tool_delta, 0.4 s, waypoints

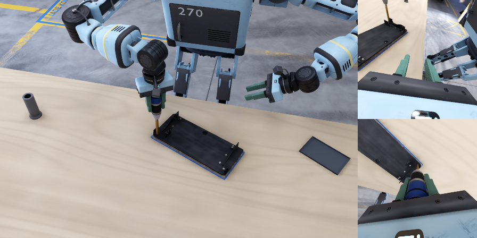R -73 797 820, 0 100 -1, -94 0 -35, 36. L 266 843 940, -86 48 20, 22 0 97, 40. Base. Camera 959, 0 72 69, 100 -1 0

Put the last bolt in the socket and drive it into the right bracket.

R500500505500500500464 L500500500
